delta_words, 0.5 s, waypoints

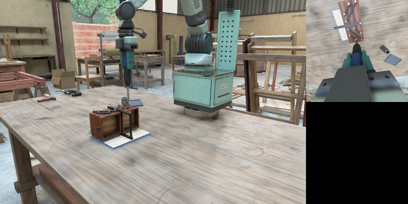R -114 99 990, 0 100 0, -72 0 70, 31. Camera 389, 0 26 97, 100 1 0

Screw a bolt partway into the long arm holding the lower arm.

R left 12 up 3 away 25 close 31
